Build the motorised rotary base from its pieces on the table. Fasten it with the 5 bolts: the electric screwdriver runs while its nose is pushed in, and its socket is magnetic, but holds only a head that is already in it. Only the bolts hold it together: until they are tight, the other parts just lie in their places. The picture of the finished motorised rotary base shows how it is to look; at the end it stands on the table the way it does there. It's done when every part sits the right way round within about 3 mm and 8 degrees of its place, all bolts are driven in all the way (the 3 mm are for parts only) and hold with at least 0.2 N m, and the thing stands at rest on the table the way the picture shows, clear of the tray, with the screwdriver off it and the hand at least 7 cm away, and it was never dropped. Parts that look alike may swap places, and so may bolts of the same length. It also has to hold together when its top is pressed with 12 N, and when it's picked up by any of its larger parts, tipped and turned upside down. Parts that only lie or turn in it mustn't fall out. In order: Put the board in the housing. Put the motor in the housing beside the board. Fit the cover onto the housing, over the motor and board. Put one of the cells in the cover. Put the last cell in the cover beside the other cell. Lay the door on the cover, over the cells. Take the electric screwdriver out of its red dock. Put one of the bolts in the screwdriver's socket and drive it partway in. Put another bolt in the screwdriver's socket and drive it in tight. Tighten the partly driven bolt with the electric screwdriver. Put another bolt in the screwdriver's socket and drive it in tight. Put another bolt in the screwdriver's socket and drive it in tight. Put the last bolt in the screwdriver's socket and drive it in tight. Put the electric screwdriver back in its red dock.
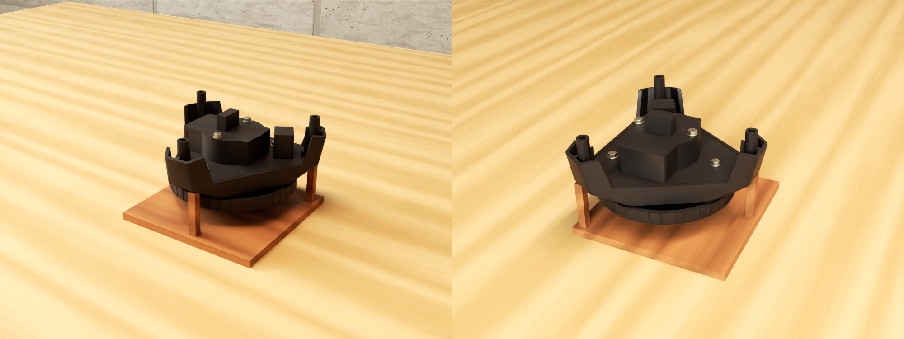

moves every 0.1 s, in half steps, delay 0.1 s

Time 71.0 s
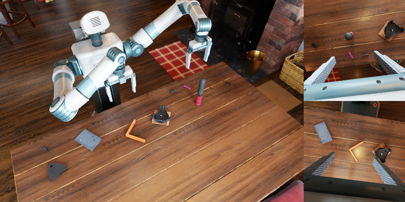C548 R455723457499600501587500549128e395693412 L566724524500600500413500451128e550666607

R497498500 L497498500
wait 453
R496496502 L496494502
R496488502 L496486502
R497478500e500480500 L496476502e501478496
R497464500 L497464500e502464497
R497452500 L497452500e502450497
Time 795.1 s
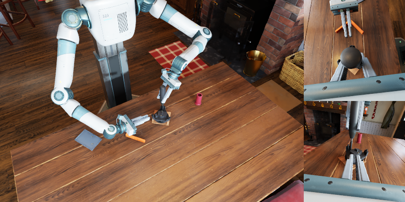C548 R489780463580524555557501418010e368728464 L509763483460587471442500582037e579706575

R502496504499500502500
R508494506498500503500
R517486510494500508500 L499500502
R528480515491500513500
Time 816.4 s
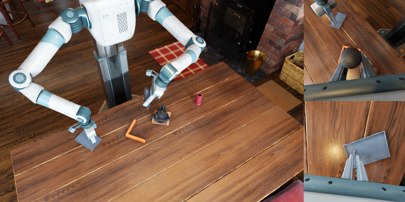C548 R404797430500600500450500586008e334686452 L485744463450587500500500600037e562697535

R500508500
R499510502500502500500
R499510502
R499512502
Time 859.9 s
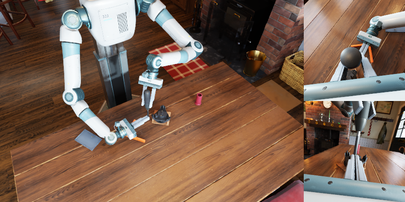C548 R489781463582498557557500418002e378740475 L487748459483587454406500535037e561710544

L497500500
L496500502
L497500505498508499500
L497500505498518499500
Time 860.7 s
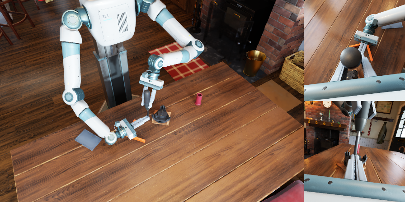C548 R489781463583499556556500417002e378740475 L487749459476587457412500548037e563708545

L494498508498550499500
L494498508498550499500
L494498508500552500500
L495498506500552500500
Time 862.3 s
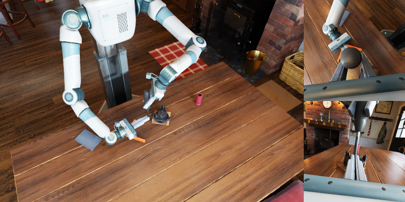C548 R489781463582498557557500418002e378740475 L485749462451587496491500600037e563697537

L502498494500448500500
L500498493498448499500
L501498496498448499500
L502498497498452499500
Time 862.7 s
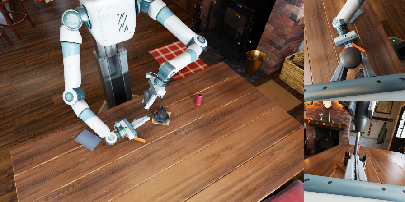C548 R489781463582499557557500418002e378740475 L485749461454587483464500593037e565699541

L503498500497464500500
L503498500499478502500
hold
L502498501500496500500
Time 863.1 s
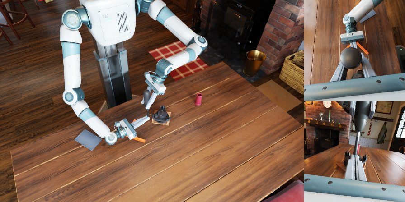C548 R489781463582499557557500418001e378740475 L485749460459587472444500583037e566701544

hold
hold
hold
hold
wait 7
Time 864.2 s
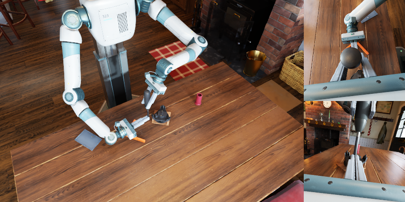C548 R489781463582499557557500418001e378740475 L486749460459587472443500582037e566702544

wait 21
R499496502500500500514
R499496502500500500508
hold
R498500503 L496496502
hold
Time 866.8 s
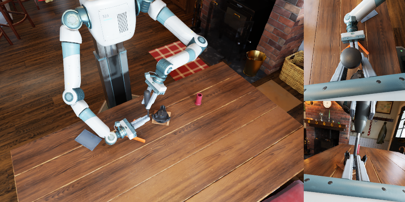C548 R489780463582499557557500418010e378740475 L486749460459587472443500582037e566702544

hold
hold
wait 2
L500492503
L502490501
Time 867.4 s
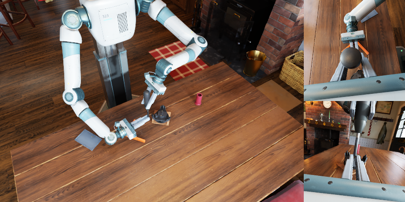C548 R489781463582498557557500418010e378740475 L485750460460587472443500582037e566702544

L508488506
L517488510
L539492521
L559498530e535488544
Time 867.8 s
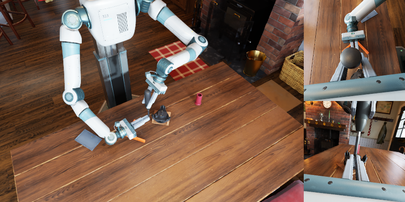C548 R489781463582498557557500418008e378740475 L486749461459587472443500582037e567701545

L570508536
L570516536
L553526528
L534534517
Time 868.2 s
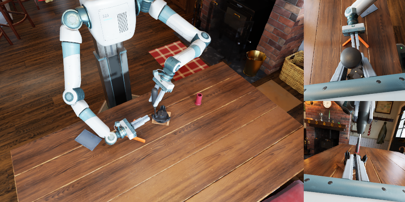C548 R489781463582499557557500418008e378740475 L498750466459587472443500582037e572700553

L517538510
L506538505
L502530504
L500522503
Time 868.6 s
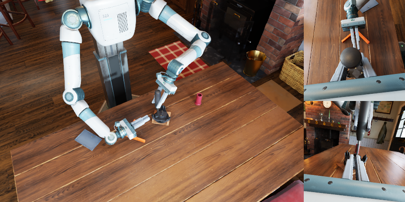C548 R489781463582499557557500418008e378740475 L501756467459587472443500582037e574702558

L500514503
L498510503
hold
hold
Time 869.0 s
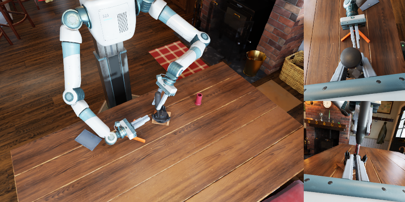C548 R489781463582499557557500418008e378740475 L501760467459587472443500582037e573704559

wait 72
L499498502
L499500502
L499502502
L499502502
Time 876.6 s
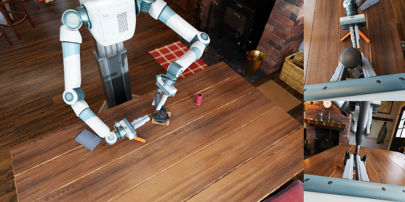C548 R489781463582499557557500418008e378740475 L501761467459587472443500582037e573705559

L499502502
hold
hold
L499498502
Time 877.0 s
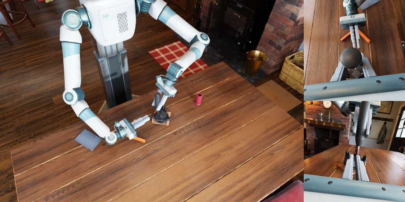C548 R489781463582499557557500418008e378740475 L501762467459587472443500582037e573705559

hold
L499498502
L500498503
L500500503
L499500502
L499500502
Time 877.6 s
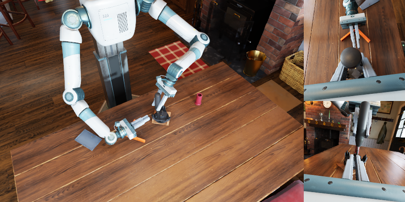C548 R489781463582499557557500418008e378740475 L501762467459587472443500582037e572705559

L499500502
L499500502
L499502502
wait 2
L499496502
hold
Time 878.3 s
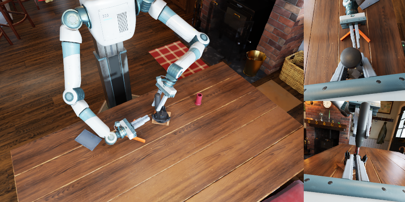C548 R489781463582499557557500418008e378740475 L501763467459587472443500582037e572706559

hold
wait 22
R499498502500500500492
R501498506498504506500
R505498511496508512500
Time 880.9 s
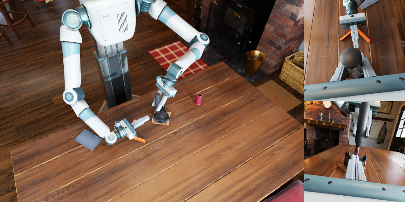C548 R489781463583499556556500417000e378740475 L501763467459587472443500582037e572706559

R508498520495516524500
R512496528494524533500
R514494535492534541500
R516492536491542543500
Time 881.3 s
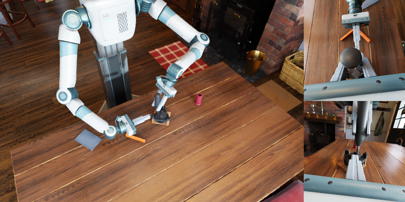C548 R491781466586512549548505413000e369739475 L501763467459587472443500582037e572706559

R511492533493540534500
R508488523496532522500
R507490517498524513500
R508492513497520510500
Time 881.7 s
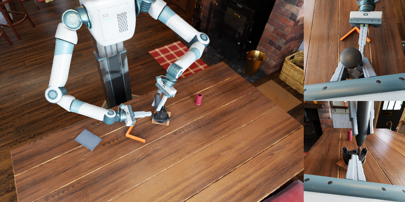C548 R493780471590531530528509405000e355732472 L501763467460587472443500582037e572706559

R508494516499518509500
R510492517497518510500
R507492517499516509500
R510488520498516506500
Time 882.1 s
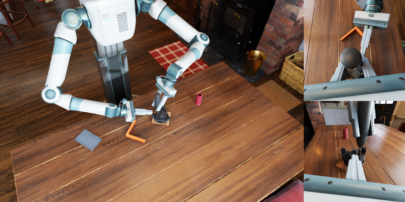C548 R495780473591536521519510402000e354726465 L501763467460587472443500582037e572706559

R508490520499516504500
R500492510498518506500e590380409
R495496504497518508500
R492498501496518509500
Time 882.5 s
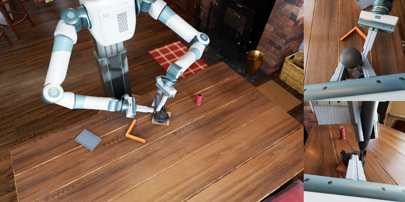C548 R497778475592539511508509401000e364708450 L501763467459587472443500582037e572706559

R494500505496518509500
R499498509497518508500
R502498511497520508500 L499498502
R509492519495532507500
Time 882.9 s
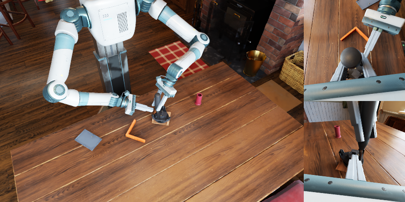C548 R496778476590543501497507400000e373699445 L501763467460587472443500582037e572706559

R511488525493546507500 L500500503
R513486529491554506500e585548522 L500502503
R515488528490554503500 L500504503
R523496516491544499500 L499506502
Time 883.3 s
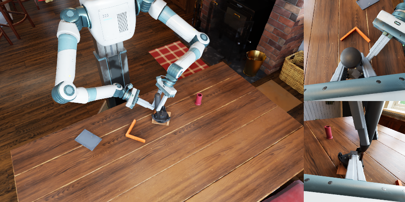C548 R498776479587545478474503404000e384702445 L501763467459587472443500582037e572706559

R535502503492532497500 L499508502
R545512488e557532524
R553516481
R554518477 L499506502
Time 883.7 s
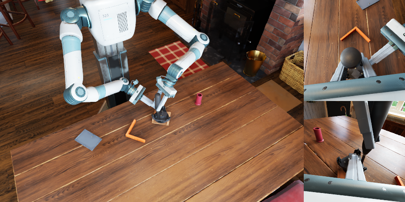C548 R504777480582543462458500409000e394711451 L501763467459587472443500582037e572706559

R548518478500502500500
R536516484
R524514490 L499504502
R513510495
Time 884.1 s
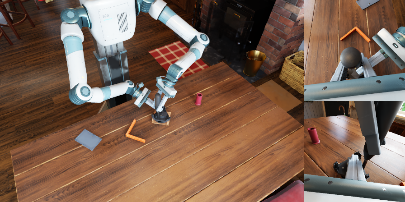C548 R512781476581543461457500410000e400712452 L501764467459587472443500582037e572706559

R505508496
R500506500
R499504502e504498501 L499504502
R499502502
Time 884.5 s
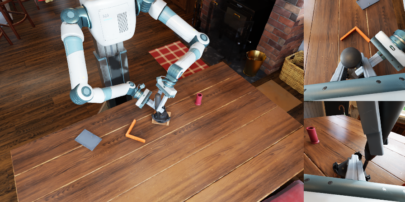C548 R513782476581543461457500410000e401713453 L501764467459587472443500582037e572706559

hold
R497504500
R497504500 L499506502
hold
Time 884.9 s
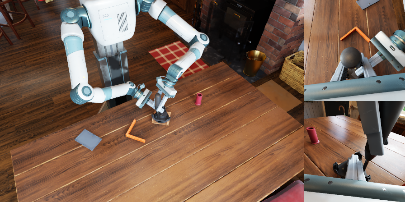C548 R513782476582542461457500410000e402713453 L501764467459587472443500582037e572706559

R497506500
hold
hold
hold
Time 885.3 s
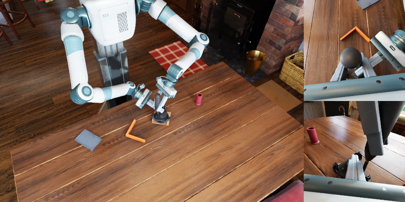C548 R513782476582542461457500410000e402713453 L501764467459587472443500582037e572706559

hold
hold
hold
L499506502
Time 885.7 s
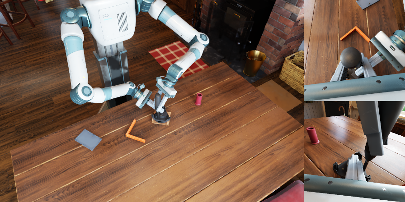C548 R513782476582542461457500410000e402713453 L501764467459587472443500582037e572706559

hold
hold
hold
hold
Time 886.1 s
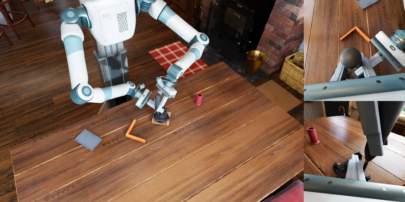C548 R513782476582542461457500410000e402713453 L501764467459587472443500582037e572706559

hold
hold
hold
hold
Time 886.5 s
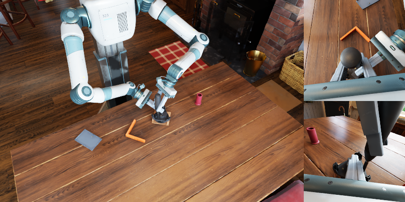C548 R513782476582542461457500410000e402713453 L501764467459587472443500582037e572706559

hold
hold
hold
hold
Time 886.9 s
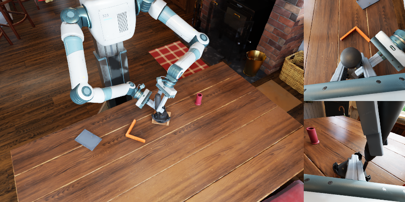C548 R513782476582542461457500410000e402713453 L501764467459587472443500582037e572707559

L499506502
hold
hold
hold
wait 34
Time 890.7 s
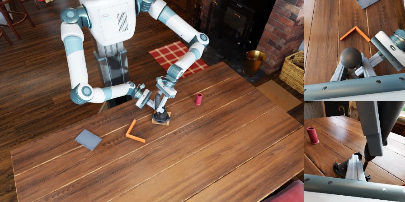C548 R513782476582542461457500410000e402713453 L501764467459587472443500582037e572707559

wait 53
L499504502
L499500502
L499496502
L499494502
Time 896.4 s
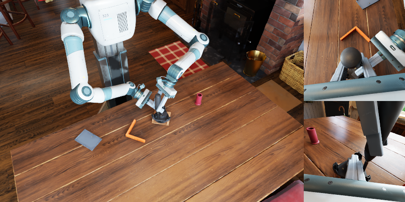C548 R513782476582542461457500410000e402713453 L501764467459587472443500582037e572706559

L499492502
L499488502
L499484502
L499478502
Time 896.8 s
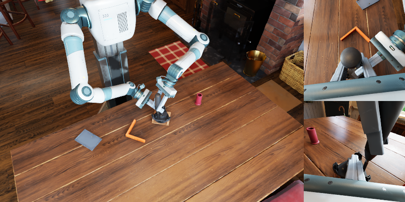C548 R513782475582542461457500410000e402713453 L501764467459587472443500582037e572706559

L499470502
L499468502
R496502502 L498464499
R492496504 L498460499
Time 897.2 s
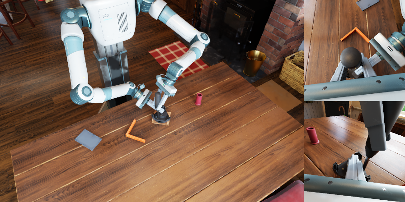C548 R513782475582542461457500410000e402713453 L501760467459587472443500582037e573705559

R481486509 L497460500
R467472516 L498462503
R451460524e472482485 L498460503
R441458524500494503500 L498458503
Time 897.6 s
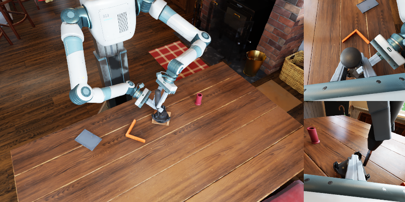C548 R511781476581543461457500410000e400713453 L501755467459587472443500582037e574702558

R441462517503482507500 L498458503
R450474498503466512500 L499462502
R464484482504448515500e443382439 L497462500
R473492469506436516500 L497466500
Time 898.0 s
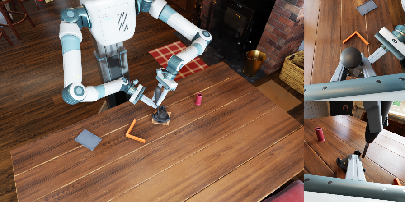C548 R502775479583546468464499407000e393705448 L501749467459587472443500582037e575699557

R480496463506430512500e438386456 L499474502
R481496464506430505500 L498482503
R483498468504438501500 L499488504
R483498473504446498500
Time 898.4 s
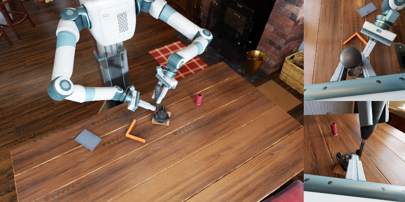C548 R500774474586551495494501400000e383688440 L501745467459587472443500582037e575697556

R484500474503454495500
R481502472502458494500e416614555 L499496502
R479502468503458490500 L497496500500502500500
R474500464502456487500 L494496501500504500500
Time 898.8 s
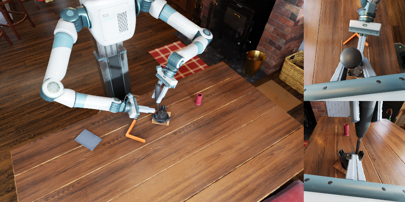C548 R498773470584548525527503404000e369697444 L501744467459587472443500582037e575697556

R468498465503456482517 L493496500501508498500
R452498468493458485500 L486496499500514497500
R431504470483462490500 L478496496500524497500
R406514470469470502500e465468490 L471496496500532497500
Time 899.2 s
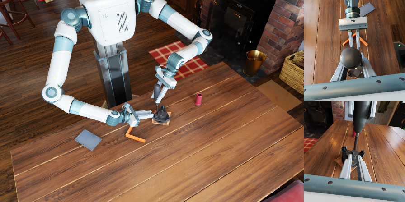C548 R494774464579543543547502412017e364712453 L500744467459587473445500584037e575697554

R388522471460476511500 L465496494501536498500
R378524471454478519500 L460496494501540498500
R369528470451478524500 L460494494501540498500
R366530468449476527500 L463494493500540500500
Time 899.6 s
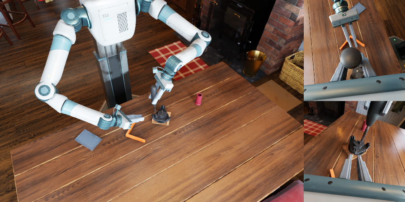C548 R477777459569554547563487423017e356705451 L495744466456588482463500593037e571696548

R363530468449476527500e442420485 L463494493499540502500
R367526469453474528500 L465496494499540502500
R369524470456474527500 L467496494498536503500
R369524470456472530500 L474496496498528503500
